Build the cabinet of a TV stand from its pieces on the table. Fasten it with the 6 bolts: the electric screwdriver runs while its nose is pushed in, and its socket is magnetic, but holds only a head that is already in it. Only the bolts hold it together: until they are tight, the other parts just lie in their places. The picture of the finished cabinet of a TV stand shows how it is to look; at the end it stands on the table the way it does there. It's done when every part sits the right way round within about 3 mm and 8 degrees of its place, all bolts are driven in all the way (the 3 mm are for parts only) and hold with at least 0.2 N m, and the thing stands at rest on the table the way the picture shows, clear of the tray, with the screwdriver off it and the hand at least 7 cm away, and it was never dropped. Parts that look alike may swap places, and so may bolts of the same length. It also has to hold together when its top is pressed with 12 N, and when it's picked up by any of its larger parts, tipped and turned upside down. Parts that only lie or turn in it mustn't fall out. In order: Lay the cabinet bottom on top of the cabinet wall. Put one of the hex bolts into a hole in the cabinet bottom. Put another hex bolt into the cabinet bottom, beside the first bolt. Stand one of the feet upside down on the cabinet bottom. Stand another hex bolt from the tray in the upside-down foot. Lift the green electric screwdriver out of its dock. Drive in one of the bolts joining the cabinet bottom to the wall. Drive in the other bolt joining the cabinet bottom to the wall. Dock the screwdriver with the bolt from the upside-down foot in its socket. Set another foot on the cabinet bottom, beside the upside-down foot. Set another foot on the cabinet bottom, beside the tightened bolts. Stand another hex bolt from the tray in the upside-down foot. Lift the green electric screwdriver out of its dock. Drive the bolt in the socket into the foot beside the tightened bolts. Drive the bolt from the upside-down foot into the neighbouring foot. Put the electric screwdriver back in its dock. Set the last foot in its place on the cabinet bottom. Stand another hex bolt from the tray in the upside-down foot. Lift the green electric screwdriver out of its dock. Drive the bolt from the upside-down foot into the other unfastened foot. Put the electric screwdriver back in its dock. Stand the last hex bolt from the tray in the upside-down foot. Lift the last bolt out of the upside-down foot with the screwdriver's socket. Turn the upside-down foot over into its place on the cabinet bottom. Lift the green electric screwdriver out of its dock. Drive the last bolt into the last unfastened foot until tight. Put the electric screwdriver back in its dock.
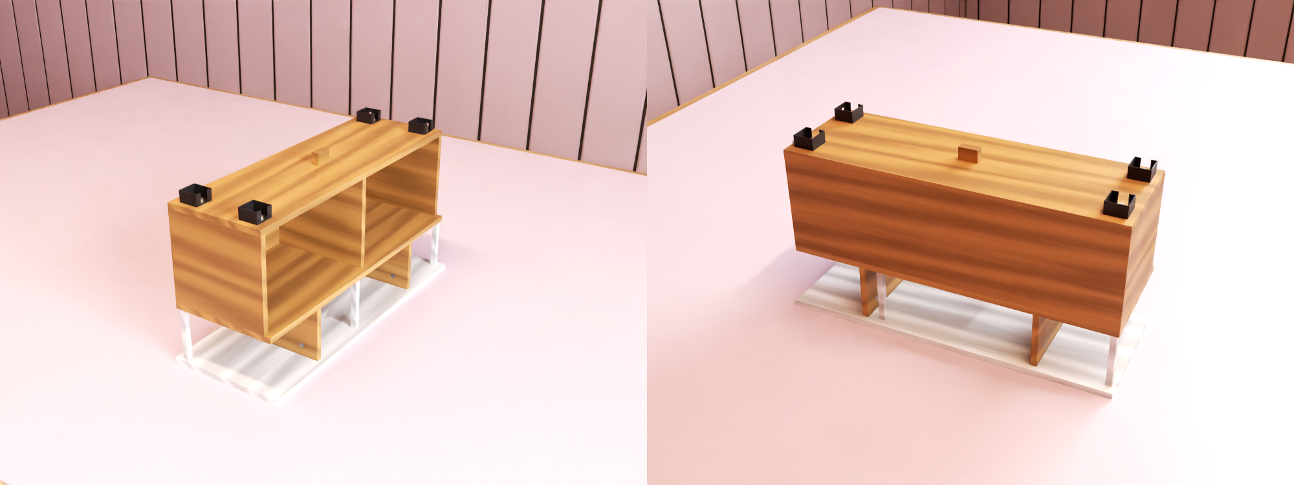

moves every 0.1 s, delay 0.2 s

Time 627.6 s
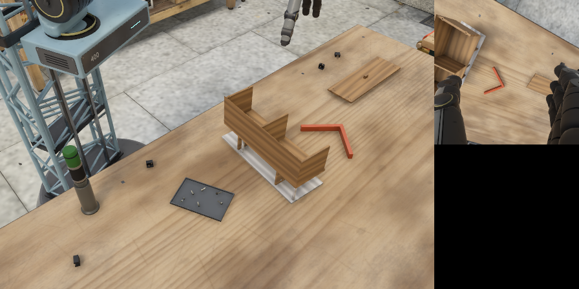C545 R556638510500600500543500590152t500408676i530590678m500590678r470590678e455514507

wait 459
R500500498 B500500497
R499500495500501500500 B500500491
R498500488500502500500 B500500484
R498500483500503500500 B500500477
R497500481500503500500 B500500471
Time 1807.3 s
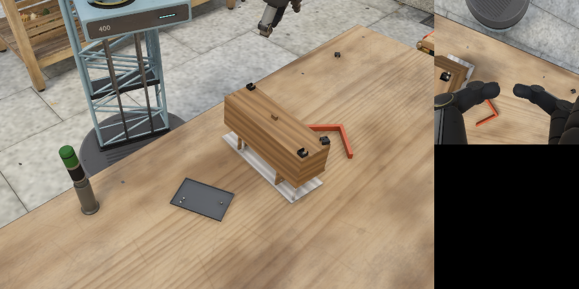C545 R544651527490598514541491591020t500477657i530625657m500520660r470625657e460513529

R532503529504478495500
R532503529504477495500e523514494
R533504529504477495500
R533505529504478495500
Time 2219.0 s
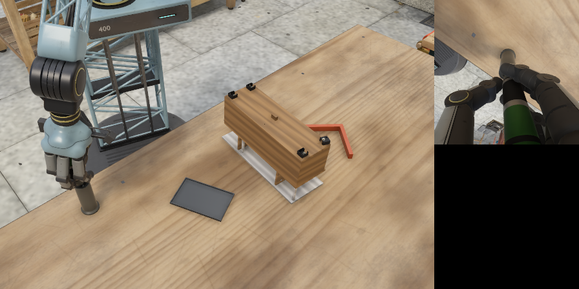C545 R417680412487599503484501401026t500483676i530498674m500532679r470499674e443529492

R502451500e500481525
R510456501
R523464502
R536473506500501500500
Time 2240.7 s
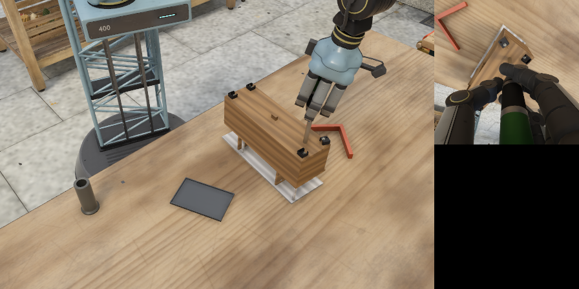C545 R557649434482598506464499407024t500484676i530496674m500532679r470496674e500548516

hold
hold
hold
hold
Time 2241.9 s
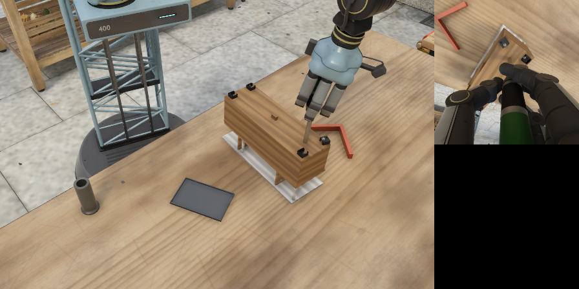C545 R557649434482598506464499407024t500484676i530496674m500532679r470496674e500548516

hold
hold
hold
hold
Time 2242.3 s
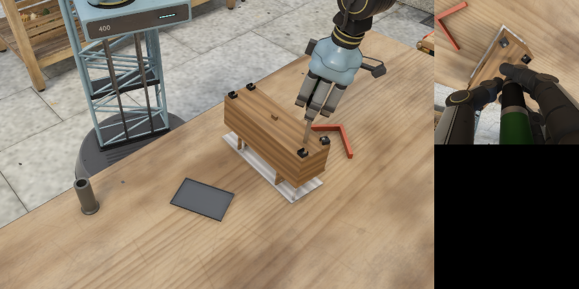C545 R557649434482598506464499407024t500484676i530496674m500532679r470496674e500548516

hold
hold
hold
hold
hold
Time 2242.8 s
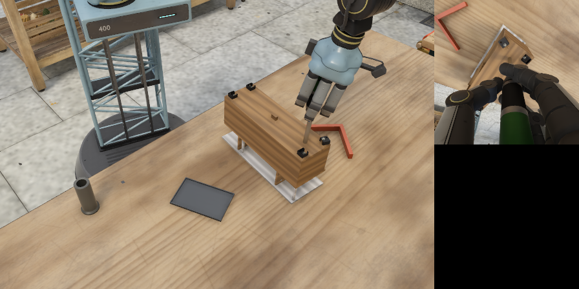C545 R557649434482598506464499407024t500484676i530496674m500532679r470496674e500548516

hold
hold
hold
hold
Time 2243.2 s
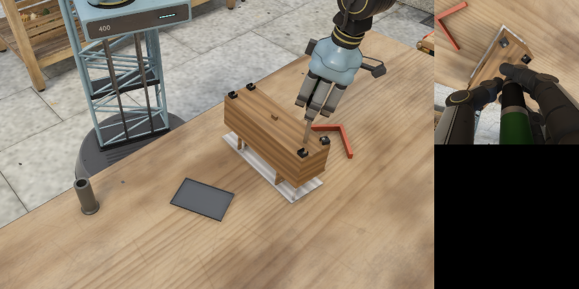C545 R557649434482598506464499407024t500484676i530496674m500532679r470496674e500548516

hold
hold
hold
hold
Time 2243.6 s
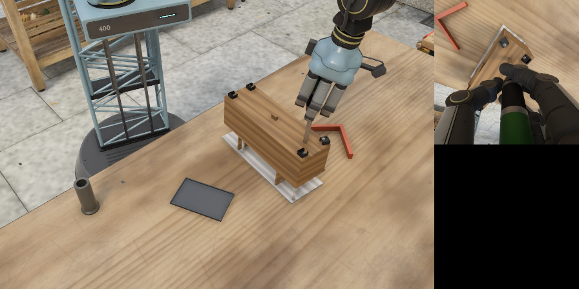C545 R557649434482598506464499407024t500484676i530496674m500532679r470496674e500548516

hold
hold
hold
hold
hold
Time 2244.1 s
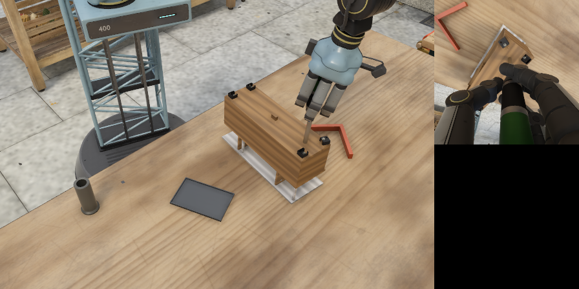C545 R557649434482598506464499407024t500484676i530496674m500532679r470496674e500548516

hold
hold
hold
hold
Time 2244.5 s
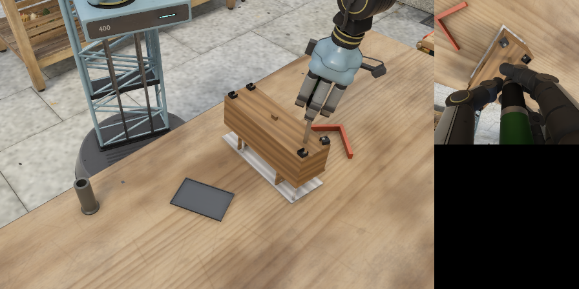C545 R557649434482598506464499407024t500484676i530496674m500532679r470496674e500548516

hold
hold
hold
hold
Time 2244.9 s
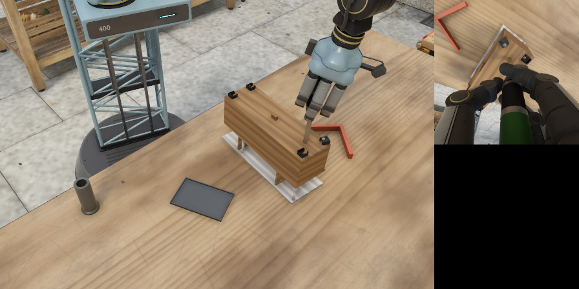C545 R557649434482598506464499407024t500484676i530496674m500532679r470496674e500548516

hold
hold
hold
R500500500
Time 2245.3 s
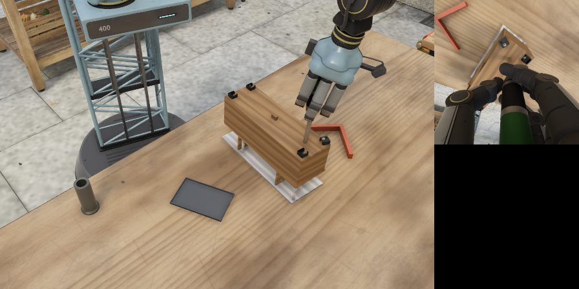C545 R557649434482598506464499407024t500484676i530496674m500532679r470496674e500548516

R501494500
R504486500
R515478500499500500500
R524477501
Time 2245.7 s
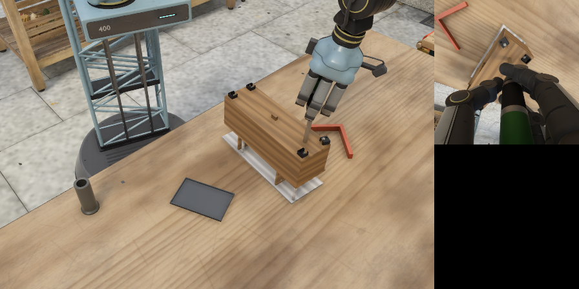C545 R558647434482598506464499407024t500484676i530496674m500531679r470496674e500548516

R526483501499500500500
R520492500
R510499499499500499500
R503504499
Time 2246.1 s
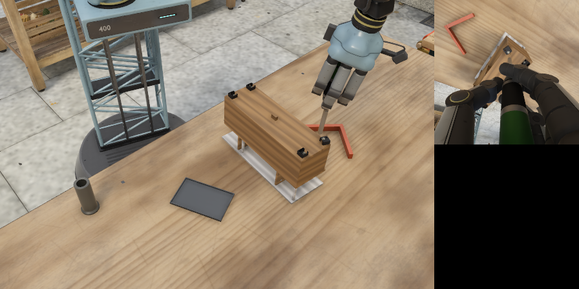C545 R567640434482598505464498407024t500484676i530496674m500531679r470496674e503552515

R500503500
hold
hold
hold
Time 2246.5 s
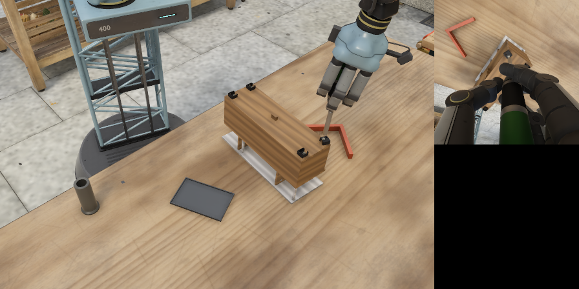C545 R568641434482598504464498407024t500484676i530496674m500531679r470496674e503553515

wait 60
R500500500
R500501501
R500503501
R500503502
R500503501
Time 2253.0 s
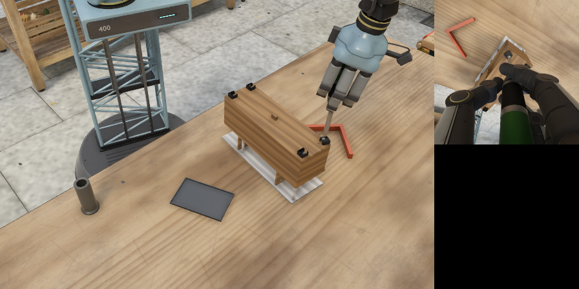C545 R568642434482598504464498407024t500484676i530496674m500531679r470496674e503553515

R500503501
R499502500
R499501500
R499500500
